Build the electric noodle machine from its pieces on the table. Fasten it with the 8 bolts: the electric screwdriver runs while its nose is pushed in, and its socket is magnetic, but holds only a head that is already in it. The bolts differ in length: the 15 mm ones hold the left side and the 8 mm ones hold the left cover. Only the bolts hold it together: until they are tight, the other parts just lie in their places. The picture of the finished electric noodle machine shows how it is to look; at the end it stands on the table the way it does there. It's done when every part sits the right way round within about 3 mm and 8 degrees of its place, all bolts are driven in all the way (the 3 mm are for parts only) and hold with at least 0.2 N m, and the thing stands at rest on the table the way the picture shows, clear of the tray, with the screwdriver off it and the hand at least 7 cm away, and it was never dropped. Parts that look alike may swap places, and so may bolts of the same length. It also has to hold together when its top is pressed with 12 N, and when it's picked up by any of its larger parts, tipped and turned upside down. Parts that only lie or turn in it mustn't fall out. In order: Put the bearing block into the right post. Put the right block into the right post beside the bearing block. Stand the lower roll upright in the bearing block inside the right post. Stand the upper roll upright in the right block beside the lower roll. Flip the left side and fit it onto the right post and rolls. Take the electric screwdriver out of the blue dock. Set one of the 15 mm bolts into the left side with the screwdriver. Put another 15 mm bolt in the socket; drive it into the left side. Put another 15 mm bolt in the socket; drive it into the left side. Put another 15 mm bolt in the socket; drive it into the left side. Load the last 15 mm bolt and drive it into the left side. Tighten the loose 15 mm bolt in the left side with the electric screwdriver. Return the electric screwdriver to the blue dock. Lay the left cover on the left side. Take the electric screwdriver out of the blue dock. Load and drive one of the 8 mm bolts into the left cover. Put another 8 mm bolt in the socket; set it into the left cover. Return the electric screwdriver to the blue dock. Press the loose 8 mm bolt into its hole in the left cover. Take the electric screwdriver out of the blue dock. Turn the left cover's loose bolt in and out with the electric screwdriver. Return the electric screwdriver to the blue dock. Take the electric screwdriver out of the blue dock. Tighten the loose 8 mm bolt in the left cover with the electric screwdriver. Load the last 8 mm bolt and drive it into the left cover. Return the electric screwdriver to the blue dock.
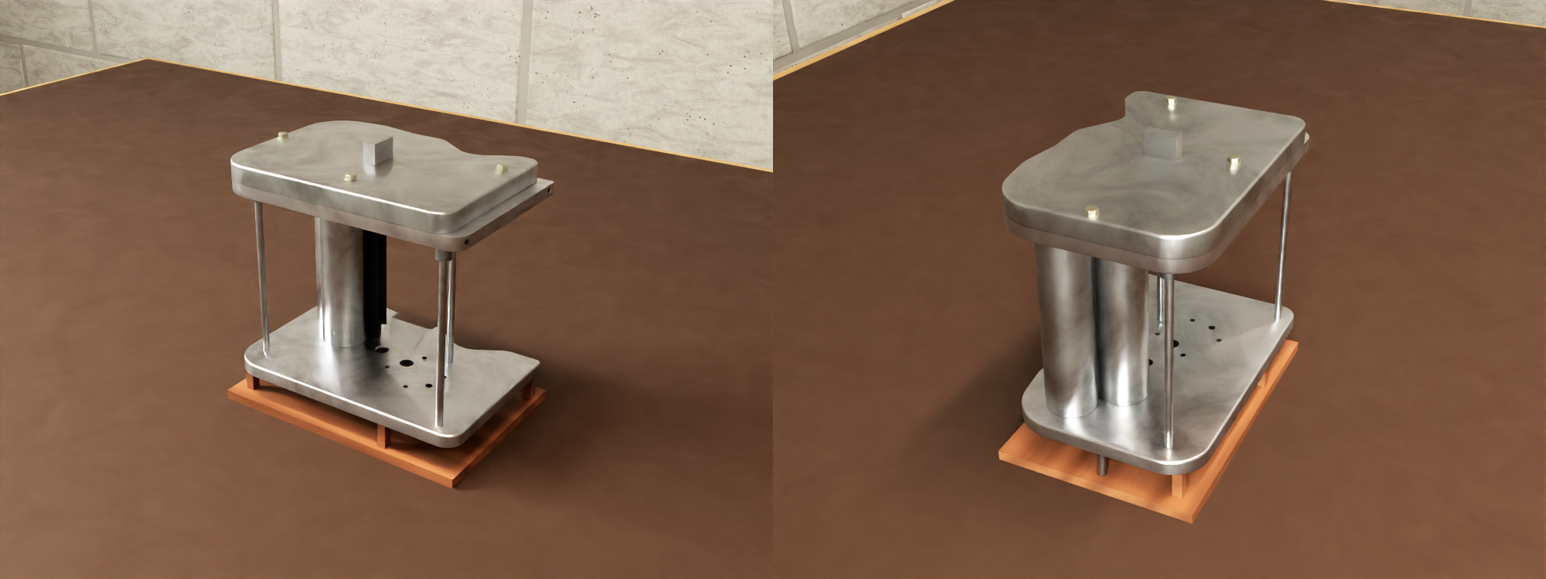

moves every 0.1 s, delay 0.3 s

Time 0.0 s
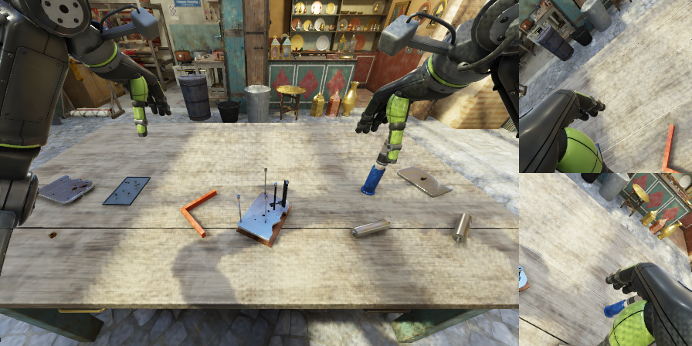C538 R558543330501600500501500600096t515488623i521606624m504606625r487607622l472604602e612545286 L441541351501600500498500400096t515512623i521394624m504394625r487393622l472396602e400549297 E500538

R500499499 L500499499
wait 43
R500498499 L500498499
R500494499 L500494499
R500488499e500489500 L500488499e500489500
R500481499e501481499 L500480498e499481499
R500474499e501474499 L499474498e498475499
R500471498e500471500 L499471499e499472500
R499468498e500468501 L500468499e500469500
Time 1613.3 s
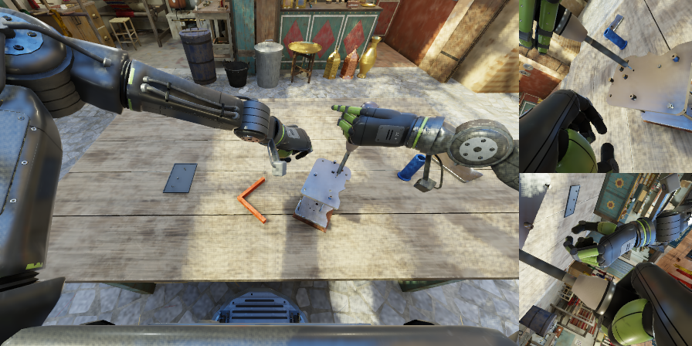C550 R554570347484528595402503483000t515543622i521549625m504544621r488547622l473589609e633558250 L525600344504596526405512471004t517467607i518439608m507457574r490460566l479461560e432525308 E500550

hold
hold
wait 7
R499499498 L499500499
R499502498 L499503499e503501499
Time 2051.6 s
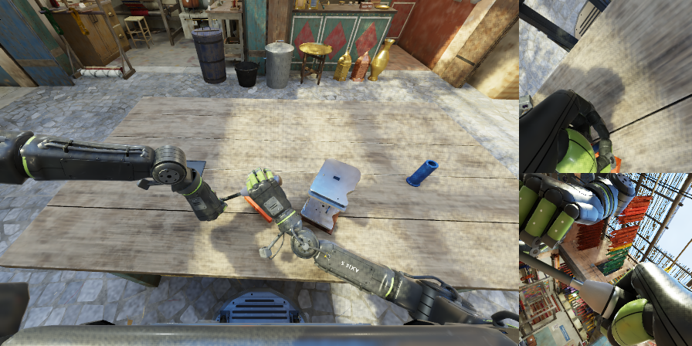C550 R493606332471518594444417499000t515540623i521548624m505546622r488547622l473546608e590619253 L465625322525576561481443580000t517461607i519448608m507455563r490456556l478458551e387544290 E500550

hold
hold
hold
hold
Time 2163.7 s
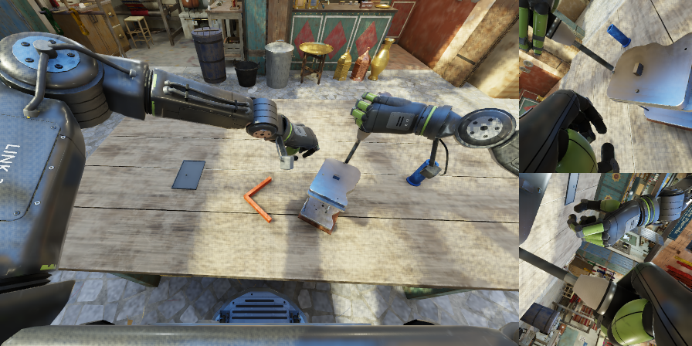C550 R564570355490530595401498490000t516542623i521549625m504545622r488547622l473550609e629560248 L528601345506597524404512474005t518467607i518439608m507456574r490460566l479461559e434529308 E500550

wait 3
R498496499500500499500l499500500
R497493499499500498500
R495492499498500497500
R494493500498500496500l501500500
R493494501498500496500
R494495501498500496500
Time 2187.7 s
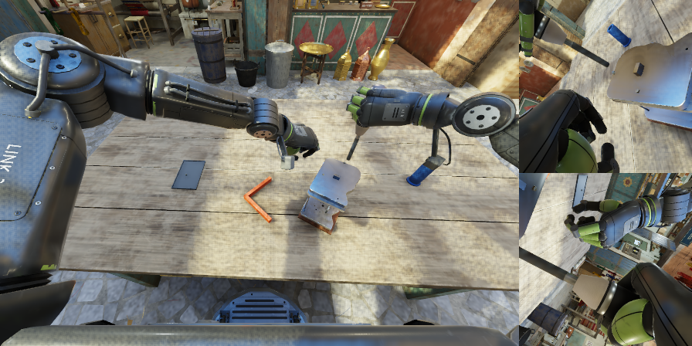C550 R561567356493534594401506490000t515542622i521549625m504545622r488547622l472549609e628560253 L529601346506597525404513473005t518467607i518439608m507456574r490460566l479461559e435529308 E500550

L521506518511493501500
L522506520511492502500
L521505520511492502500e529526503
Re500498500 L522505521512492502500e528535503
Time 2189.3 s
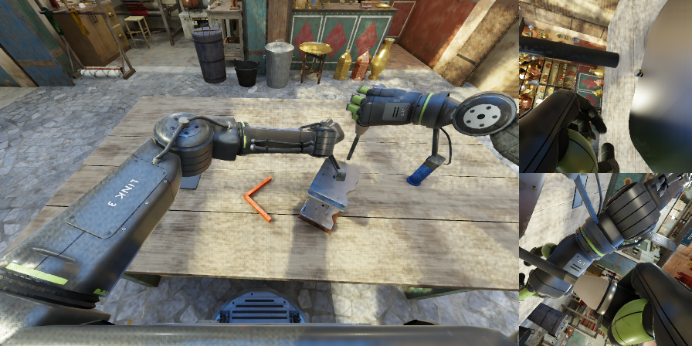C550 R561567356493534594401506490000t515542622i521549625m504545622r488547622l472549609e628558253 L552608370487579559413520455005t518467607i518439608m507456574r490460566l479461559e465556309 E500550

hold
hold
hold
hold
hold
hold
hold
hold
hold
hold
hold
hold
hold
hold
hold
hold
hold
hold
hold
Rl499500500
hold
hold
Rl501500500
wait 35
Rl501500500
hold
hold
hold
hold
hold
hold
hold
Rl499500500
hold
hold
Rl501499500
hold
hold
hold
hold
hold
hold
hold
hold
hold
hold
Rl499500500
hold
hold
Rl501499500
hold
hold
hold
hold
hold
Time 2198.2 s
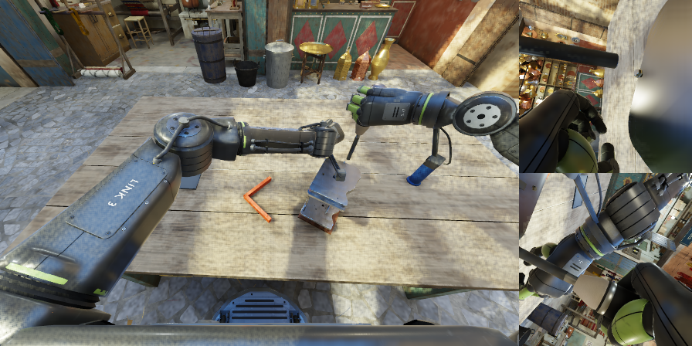C550 R561566356493534594401506490000t515542623i521549625m504545622r488547622l472549609e628558253 L551608370487579559413520455005t518467607i518439608m507456574r490460566l479461559e465556309 E500550

Rt507524490
hold
hold
hold
Rt508524489
hold
hold
hold
hold
hold
hold
hold
hold
hold
hold
hold
hold
hold
Rl501499500
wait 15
Rl501499499
hold
hold
Rt507524489
hold
Rl500501500
hold
hold
hold
hold
hold
hold
hold
hold
hold
hold
hold
hold
hold
hold
Rl499500500
hold
hold
Rl501500500
hold
hold
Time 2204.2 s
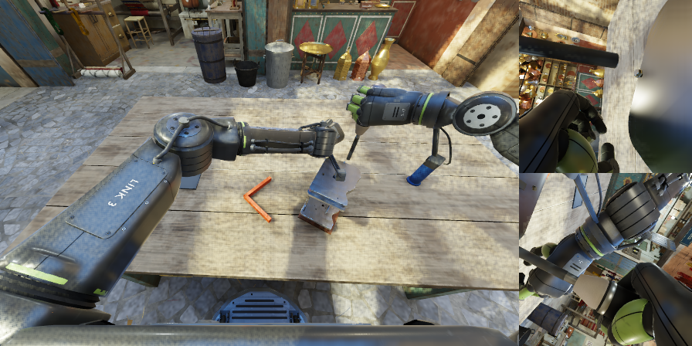C550 R561566356493534594401506490000t515542623i521549625m504545622r488547622l472549609e628558253 L551608370487579559413520455005t518467607i518439608m507456574r490460566l479461559e465556309 E500550

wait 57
Rt508524490
hold
Rt508524489
hold
hold
hold
hold
hold
hold
hold
hold
hold
hold
hold
hold
hold
hold
hold
hold
hold
hold
hold
hold
hold
hold
hold
hold
hold
hold
hold
Rl501500500
hold
hold
hold
hold
hold
hold
hold
Rl499500500
hold
hold
Rl501500500
hold
R499498497501500500500
R500498496502500501500
R501498494503500502500
R501498492505500502500
R502498490507500502500
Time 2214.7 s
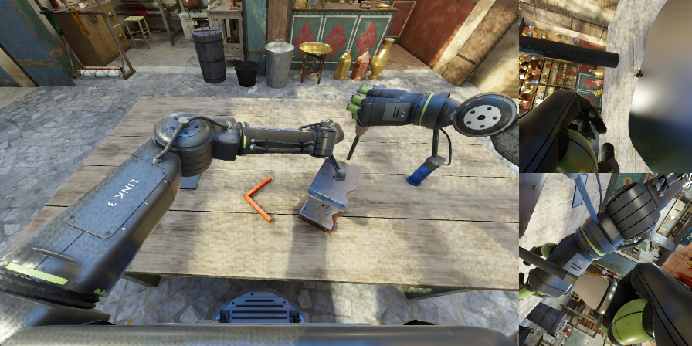C550 R561566355492532594401506490000t515542623i521549625m504545622r488547622l473550609e628558252 L551608370487579559413520455005t518467607i518439608m507456574r490460566l479461559e465556309 E500550

R502498489507500503500
R502498489507499504500
R502498490507500503500
R502499492507500502500
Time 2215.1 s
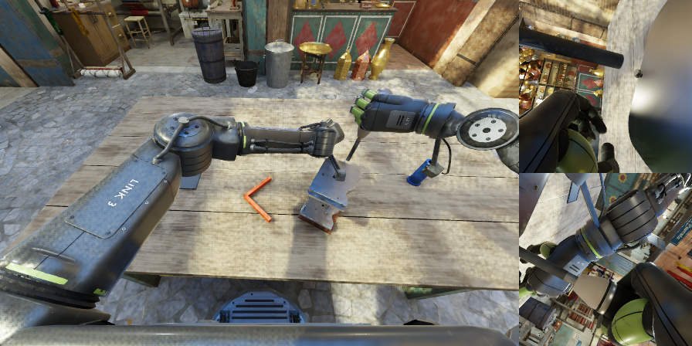C550 R562566353492524597401504490000t515542623i521549625m504545622r488547622l473550609e629558247 L551608369487579559413520455005t518467607i518439608m507456574r490460566l479461559e464556309 E500550

R501500494506500502500
R500501496
R499502498502500501500
R499502498
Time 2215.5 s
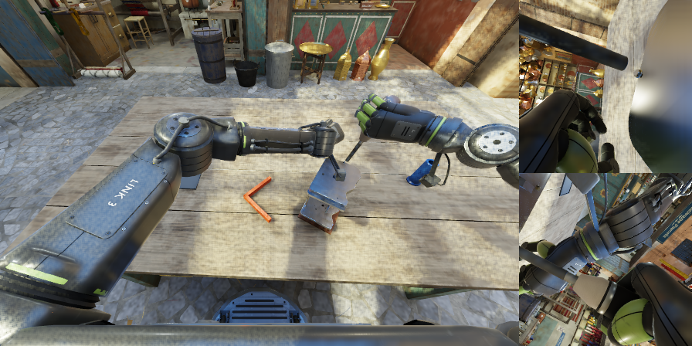C550 R563566349490513599400500490000t515542623i521549625m504545622r488547622l473550609e630556241 L551608370487579559413520455005t518467607i518439608m507456574r490460566l479461559e464556309 E500550

R499502498l499500500
hold
R499500499
Rl501500500
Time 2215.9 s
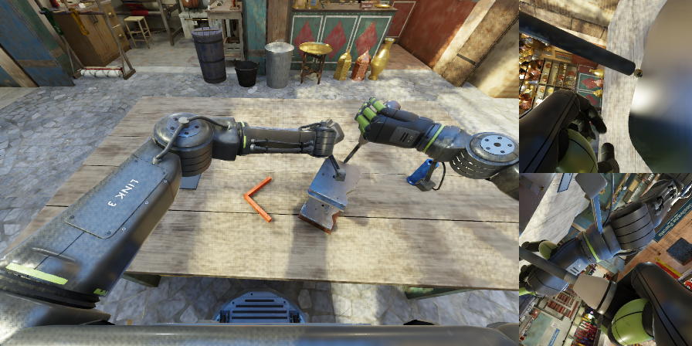C550 R564567349490510599400499491000t515542623i521549625m504545622r488547622l473550609e630556239 L551608370487579559413520455005t518467607i518439608m507456574r490460566l479461559e464556309 E500550

hold
R499498498
hold
hold
hold
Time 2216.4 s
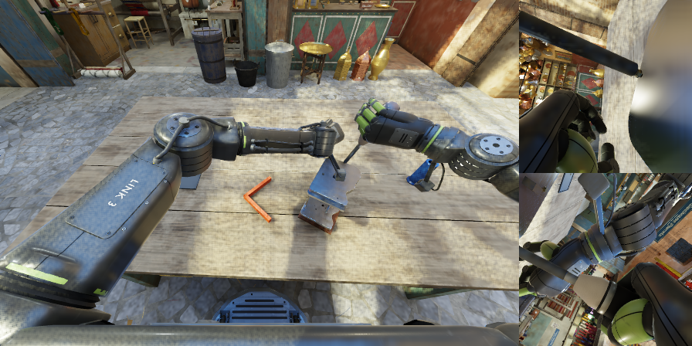C550 R564568349490510599400499490000t515542623i521549625m504545622r488547622l472550609e630557239 L551608370487579559413520455005t518467607i518439608m507456574r490460566l479461559e464556309 E500550

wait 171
R499497499
R500496500501501500500
hold
hold
hold
hold
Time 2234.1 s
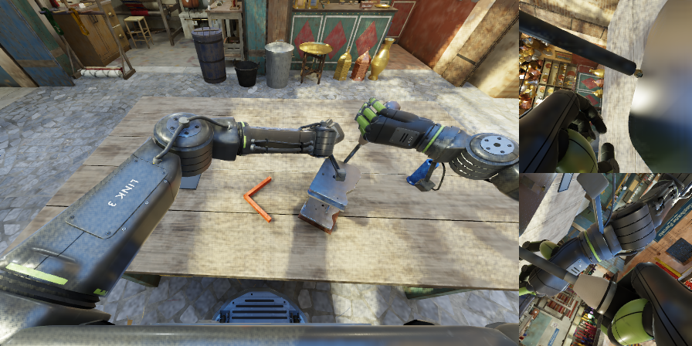C550 R564567349491509599400499491000t515542623i521549625m504545622r488547622l472550609e630556239 L551608370487579559413520455005t518467607i518439608m507456574r490460566l479461559e464556309 E500550

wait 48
Rl499500500
hold
hold
Rl501499500
hold
hold
hold
hold
hold
hold
Rl501499500
hold
hold
hold
hold
hold
hold
hold
hold
hold
hold
hold
hold
hold
hold
hold
hold
hold
hold
hold
hold
hold
hold
hold
hold
hold
hold
hold
hold
hold
hold
hold
hold
hold
hold
hold
R499497498
R498497498500499501500
hold
hold
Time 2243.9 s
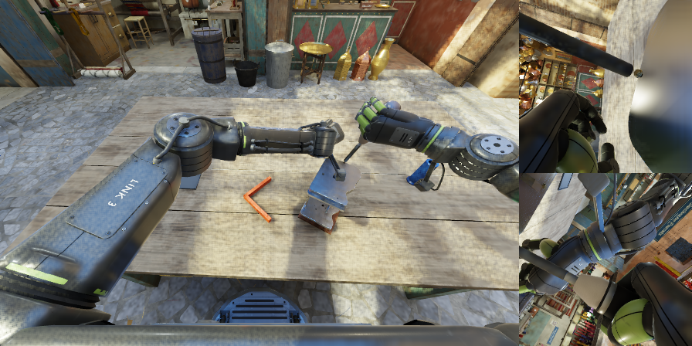C550 R564567349491509599400499491000t515542623i521549625m504545622r488547622l472549609e630557239 L551608370487579559413520455005t518467607i518439608m507456574r490460566l479461559e464556309 E500550

hold
Rl500499499
hold
Rl500499500
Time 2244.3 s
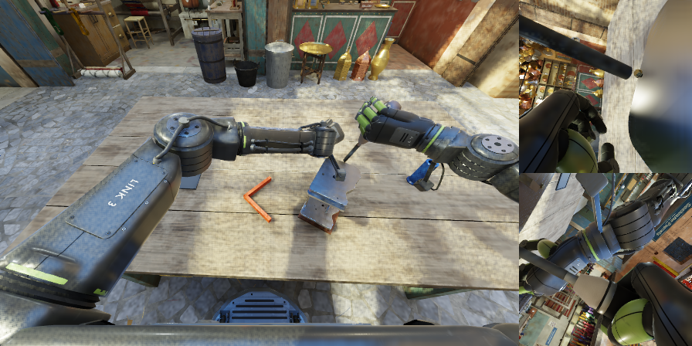C550 R564567349490508599400498490000t515542623i521549625m504545622r488547622l472549609e630557239 L551608370487579559413520455005t518467607i518439608m507456574r490460566l479461559e464556309 E500550

hold
hold
hold
hold
hold
hold
Rl501499499
hold
hold
Rl501500500
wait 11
Rl499500500
hold
hold
Rl501500500
Rl502499500
hold
hold
hold
hold
hold
hold
hold
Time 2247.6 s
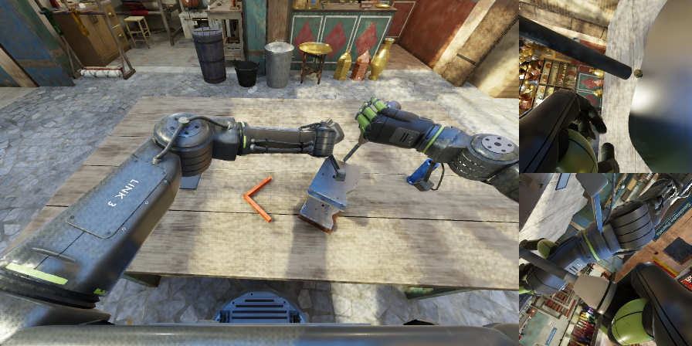C550 R564567349490508599400498490000t515542623i521549625m504545622r488547622l472548609e630557239 L551608370487579559413520455005t518467607i518439608m507456574r490460566l479461559e464556309 E500550

hold
hold
hold
hold
hold
hold
Rl499500500
hold
hold
Rl502499500
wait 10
R499499498499501499500
hold
R500499499499500499500
hold
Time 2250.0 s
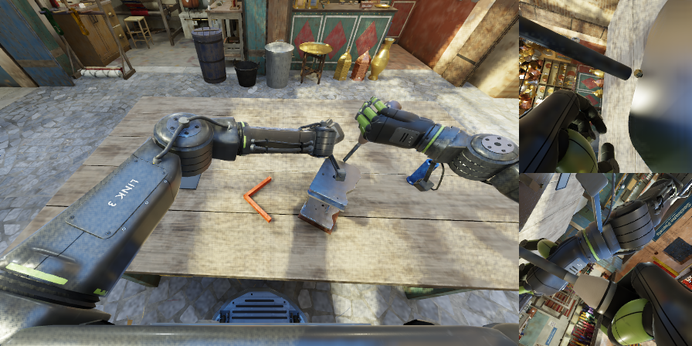C550 R564567349490508599400498491000t515542623i521549625m504545622r488547622l472548609e630557239 L551608370487579559413520455005t518467607i518439608m507456574r490460566l479461559e464556309 E500550

R499498499
hold
hold
hold
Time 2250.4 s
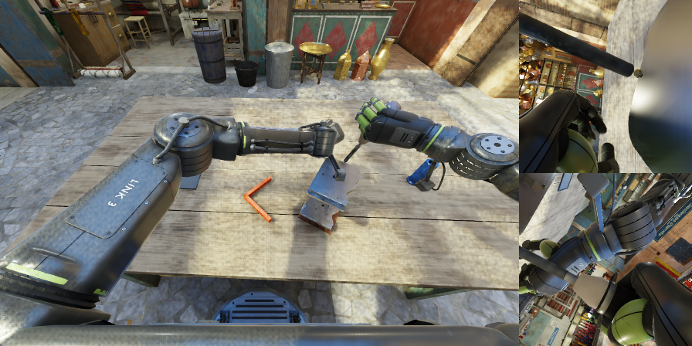C550 R564567349491509599400499491000t515542623i521549625m504545622r488547622l472548609e630556239 L551608370487579559413520455005t518467607i518439608m507456574r490460566l479461559e464556309 E500550

hold
hold
hold
hold
hold
hold
hold
hold
hold
hold
Rl500499499
hold
hold
Rl501500500
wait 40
R499498499500500500500
hold
hold
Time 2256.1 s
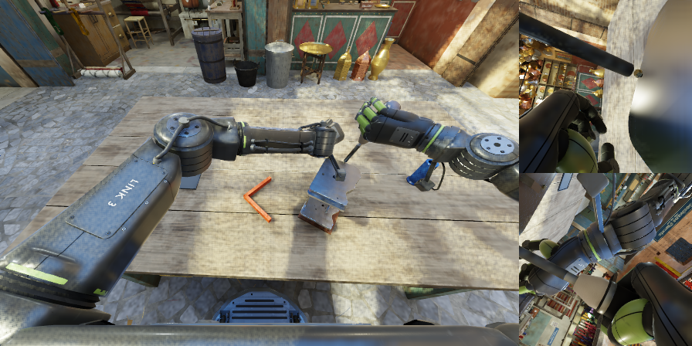C550 R564567349491509599400499491000t515542623i521549625m504545622r488547622l472548609e630556239 L551608370487579559413520455005t518467607i518439608m507456574r490460566l479461559e464556309 E500550

hold
hold
hold
hold
hold
hold
hold
hold
hold
hold
hold
hold
Rl501500500
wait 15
Rl499500500
hold
hold
Rl502499500
hold
hold
hold
hold
hold
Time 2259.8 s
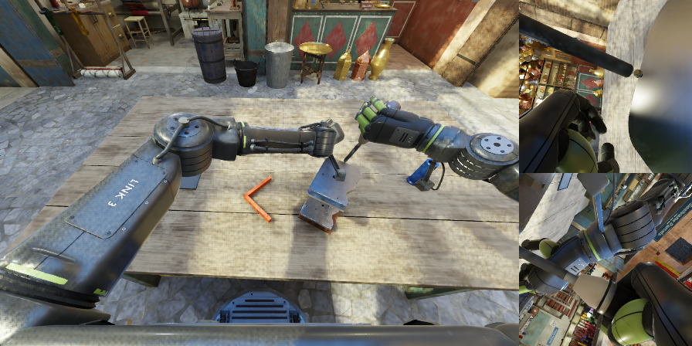C550 R564567349491509599400498491000t515542623i521549625m504545622r488547622l472548609e630557239 L551608370487579559413520455005t518467607i518439608m507456574r490460566l479461559e464556309 E500550

hold
hold
hold
hold
Rl500499500
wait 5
Rl502500499
Rt507524489
hold
hold
Rl499500500
hold
hold
Rl501500500
hold
hold
hold
R499500499 L499500498
R499504499 L499504498
R499505498e500507500 L499505499
